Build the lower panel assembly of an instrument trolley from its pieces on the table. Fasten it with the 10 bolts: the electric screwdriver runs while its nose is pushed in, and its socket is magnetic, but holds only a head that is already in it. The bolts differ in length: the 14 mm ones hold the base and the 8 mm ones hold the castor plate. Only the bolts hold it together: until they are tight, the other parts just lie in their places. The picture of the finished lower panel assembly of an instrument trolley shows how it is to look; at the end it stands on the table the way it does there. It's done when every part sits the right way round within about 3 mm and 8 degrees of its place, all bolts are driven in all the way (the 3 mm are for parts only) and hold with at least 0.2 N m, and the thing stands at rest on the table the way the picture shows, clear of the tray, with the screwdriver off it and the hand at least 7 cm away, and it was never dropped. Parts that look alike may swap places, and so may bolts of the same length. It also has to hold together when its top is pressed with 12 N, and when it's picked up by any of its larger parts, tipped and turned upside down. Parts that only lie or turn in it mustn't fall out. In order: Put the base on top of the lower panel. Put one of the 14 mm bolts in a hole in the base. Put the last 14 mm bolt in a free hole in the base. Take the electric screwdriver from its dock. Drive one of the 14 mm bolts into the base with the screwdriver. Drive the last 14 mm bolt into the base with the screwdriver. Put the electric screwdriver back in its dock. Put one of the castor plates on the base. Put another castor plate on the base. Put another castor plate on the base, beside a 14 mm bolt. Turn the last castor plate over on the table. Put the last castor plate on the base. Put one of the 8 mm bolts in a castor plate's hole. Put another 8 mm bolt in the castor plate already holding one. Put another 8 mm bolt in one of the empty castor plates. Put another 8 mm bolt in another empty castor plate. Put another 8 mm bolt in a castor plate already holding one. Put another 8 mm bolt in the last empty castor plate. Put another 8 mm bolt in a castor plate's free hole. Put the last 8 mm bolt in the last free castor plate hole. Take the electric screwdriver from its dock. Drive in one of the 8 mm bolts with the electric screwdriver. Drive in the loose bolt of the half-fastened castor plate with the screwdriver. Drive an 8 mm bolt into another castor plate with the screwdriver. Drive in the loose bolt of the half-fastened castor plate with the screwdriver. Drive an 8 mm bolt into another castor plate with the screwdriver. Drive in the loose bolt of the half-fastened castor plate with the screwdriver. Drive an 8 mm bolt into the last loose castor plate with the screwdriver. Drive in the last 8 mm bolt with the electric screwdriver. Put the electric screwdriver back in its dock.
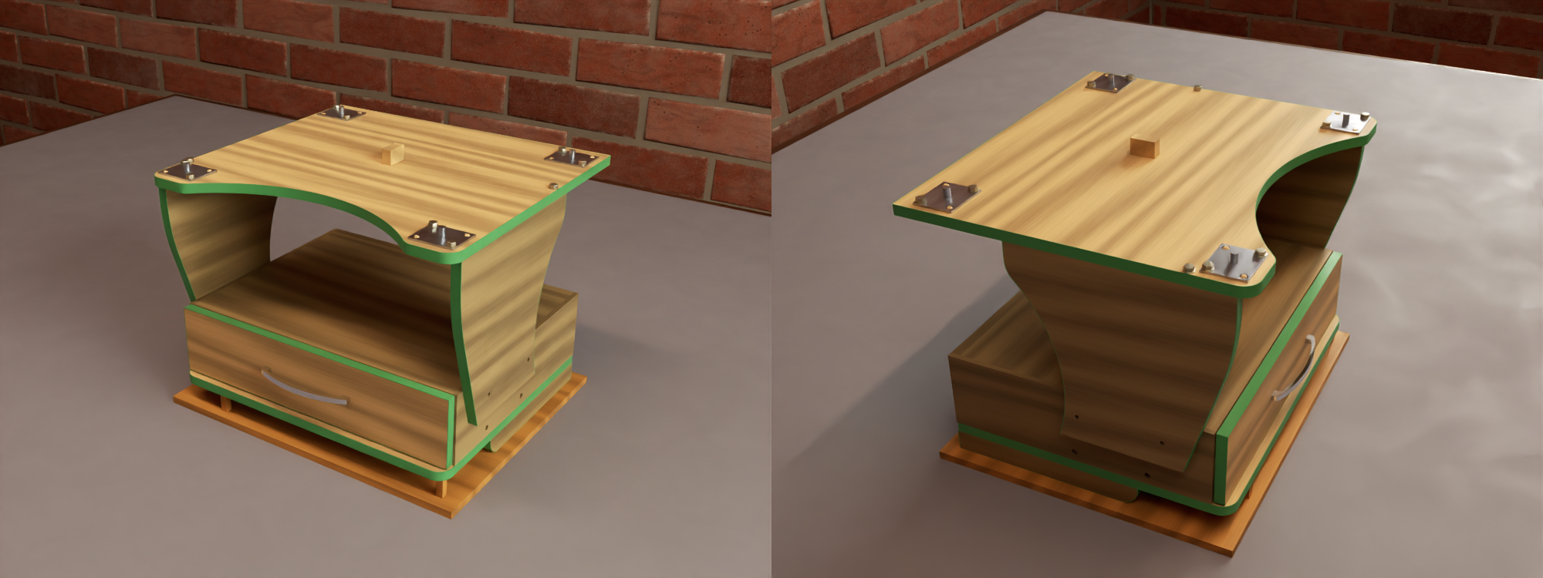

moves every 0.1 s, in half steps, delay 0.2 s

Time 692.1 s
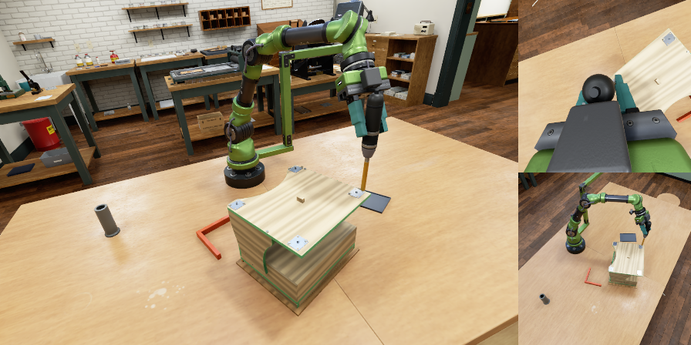C530 R556559386512585448402501478036e498523473

R502508499
R502508499
R500508497
R500510497
hold
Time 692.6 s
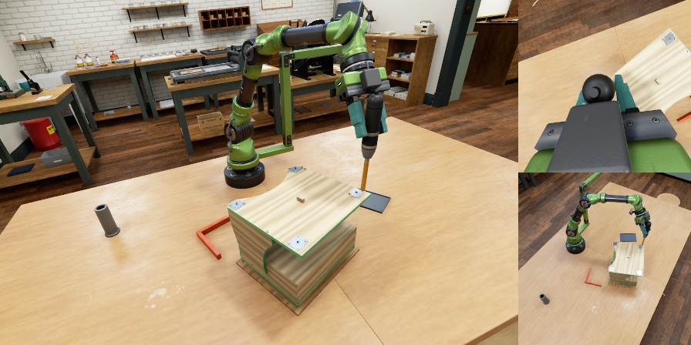C530 R556560386512585448402501478036e498523473

hold
hold
hold
hold
hold
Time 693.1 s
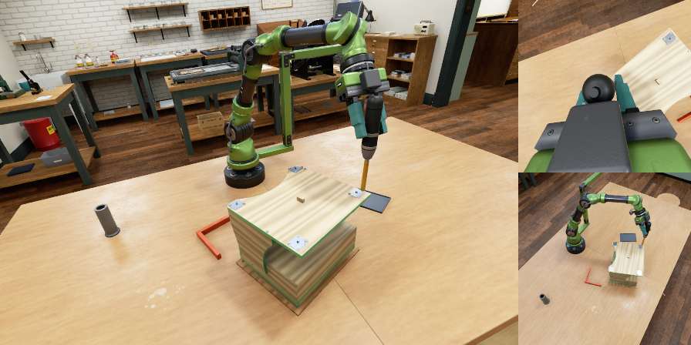C530 R556560386512585448402501478036e498523473

hold
hold
hold
R502510499
hold
R500510497
